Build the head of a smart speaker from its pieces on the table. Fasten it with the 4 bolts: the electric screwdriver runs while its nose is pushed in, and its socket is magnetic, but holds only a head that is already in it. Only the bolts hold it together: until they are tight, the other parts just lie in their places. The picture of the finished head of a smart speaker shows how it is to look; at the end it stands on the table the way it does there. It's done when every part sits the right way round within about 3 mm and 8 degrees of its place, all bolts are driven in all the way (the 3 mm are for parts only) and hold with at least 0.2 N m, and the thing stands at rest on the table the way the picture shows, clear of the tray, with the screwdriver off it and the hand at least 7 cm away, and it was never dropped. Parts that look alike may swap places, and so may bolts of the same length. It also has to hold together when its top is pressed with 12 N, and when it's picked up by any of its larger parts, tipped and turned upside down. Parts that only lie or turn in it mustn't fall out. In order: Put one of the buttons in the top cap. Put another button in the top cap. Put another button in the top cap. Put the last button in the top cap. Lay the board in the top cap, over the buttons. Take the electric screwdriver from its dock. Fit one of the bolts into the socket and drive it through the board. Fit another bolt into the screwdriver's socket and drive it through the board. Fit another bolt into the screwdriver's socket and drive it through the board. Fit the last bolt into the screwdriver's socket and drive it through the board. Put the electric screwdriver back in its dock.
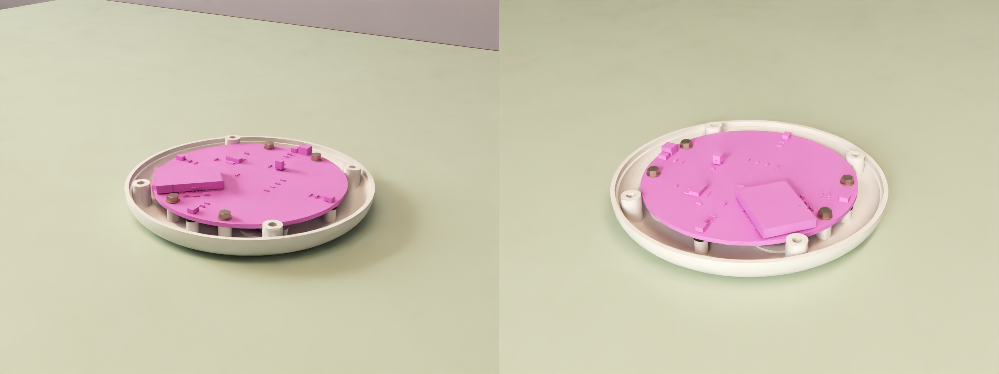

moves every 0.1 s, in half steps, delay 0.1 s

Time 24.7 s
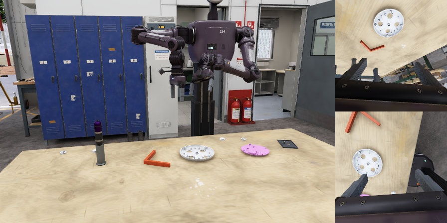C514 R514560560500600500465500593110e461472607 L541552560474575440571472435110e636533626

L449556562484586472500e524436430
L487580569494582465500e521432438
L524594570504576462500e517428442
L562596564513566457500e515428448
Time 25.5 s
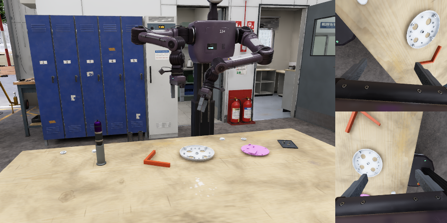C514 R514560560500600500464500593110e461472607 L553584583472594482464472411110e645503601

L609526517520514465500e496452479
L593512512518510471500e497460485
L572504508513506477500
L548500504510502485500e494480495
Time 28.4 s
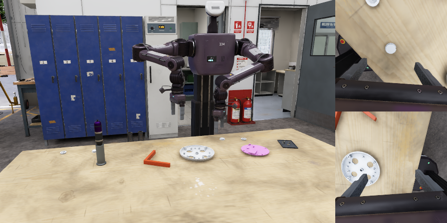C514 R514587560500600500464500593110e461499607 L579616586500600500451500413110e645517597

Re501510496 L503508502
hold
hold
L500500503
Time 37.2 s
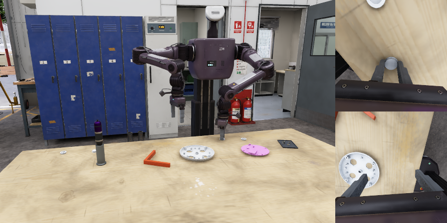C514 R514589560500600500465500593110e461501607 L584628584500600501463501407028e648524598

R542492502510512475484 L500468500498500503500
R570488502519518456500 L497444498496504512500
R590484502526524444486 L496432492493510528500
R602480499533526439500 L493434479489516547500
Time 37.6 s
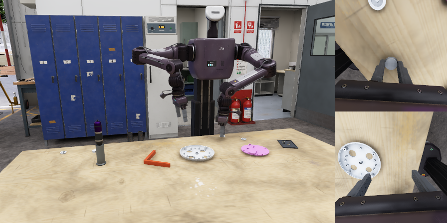C514 R523588560520598507473498596094e461501607 L584621583496600499462498407028e652521598

R605478499537526437486 L492440471485520562500e624484552
R605476496539524437500 L493444469481520566500
R599474497542522437486 L493446469478520567500
R598474498547520437500 L493446469474520566500
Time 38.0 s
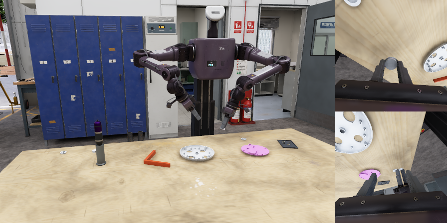C514 R545583559563574523487481597066e463506604 L582608578457590492456472415028e677518608

R594478503545516443494 L495444468471516566500
R591490508535510456500 L499444469468514566500
R575498511522506472500 L502442468465512567500
R547500509510502487500 L503442470465510567500e504540531
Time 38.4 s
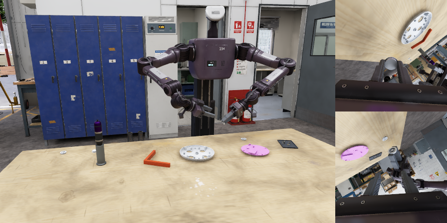C514 R565579559589534531485456589047e469517600 L580596571419556485469436429028e691522623

R522500507e509506492 L498446470466506562500
R512502507 L485450473470504555500
R508500506 L476462479478502541500
R505500507 L474480487488500521500
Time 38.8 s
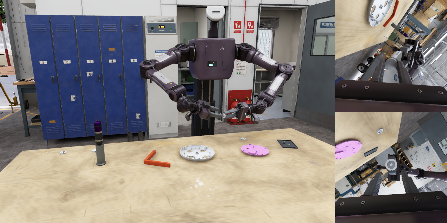C514 R572580560591528532484453587047e471521599 L579584564402510482500414449028e689532628

L481494495
hold
hold
hold
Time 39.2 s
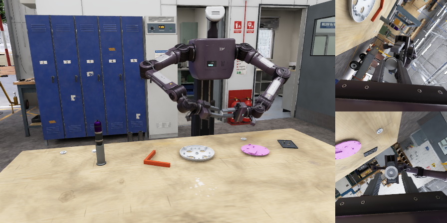C514 R573580560591528532484453587047e472521599 L575581562402500482508412454028e686536627

L500498503
hold
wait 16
R503498502501500498496
R506502505
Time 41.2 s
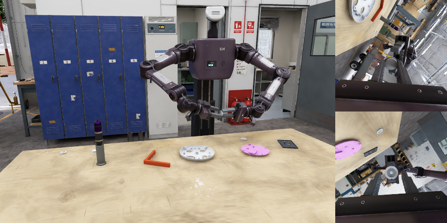C514 R573580560591528532484453587047e472521599 L575581562402500482508412454028e686536627

R509504507500500500494
R509504507500500500504
R511502506
R509500505
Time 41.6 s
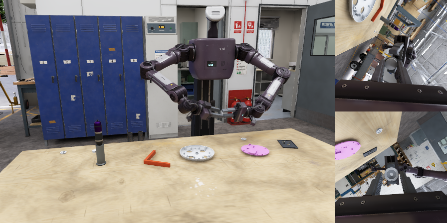C514 R574581561591527532483453586041e472522599 L575581562402500482508412454028e686536627

R508500503
R505500504
R502498504499502502503
hold
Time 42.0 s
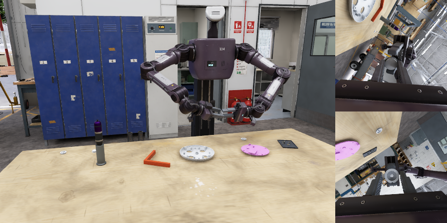C514 R576581561591527532483453587041e473523598 L575581562402500482508412454028e686536627

R499498502500500500500
hold
R502498501500500500503
R503498502500500500495
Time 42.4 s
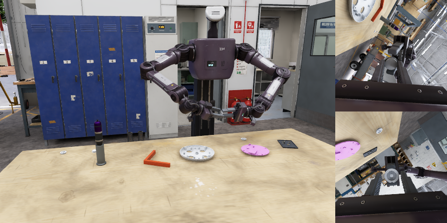C514 R576581562591527532484453587044e472523599 L575581562402500482508412454028e686536627

hold
hold
hold
hold
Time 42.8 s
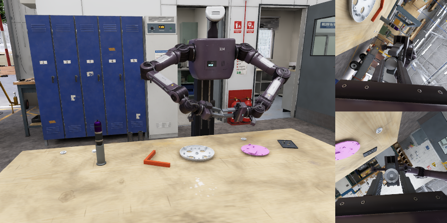C514 R576581562591527532484453587039e472523599 L575581562402500482508412454028e686536627

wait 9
R498498503500500500490
hold
hold
hold
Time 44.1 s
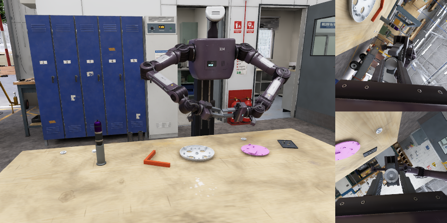C514 R575581562591527532484453587039e472522599 L575581562402500482508412454028e686536627

hold
hold
hold
R500500503500500500496
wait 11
L502498501499500502514
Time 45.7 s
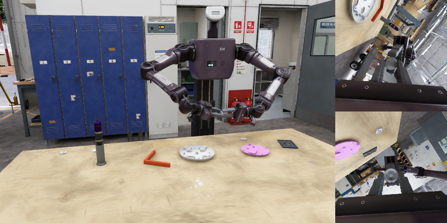C514 R575581562591527532484453587033e472523599 L575581562402501482508412454028e686536627

L502498501499500502512
hold
hold
hold
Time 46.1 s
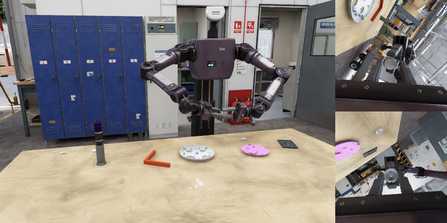C514 R575581562591527532484452586033e472523599 L575581561402500482509412454040e686536627

R494494501 L510500503
R482492496499500502500 L523500506501500498500
R467498484494500508500 L541502512502500494500
R455510470490498520500 L558508517507500485500
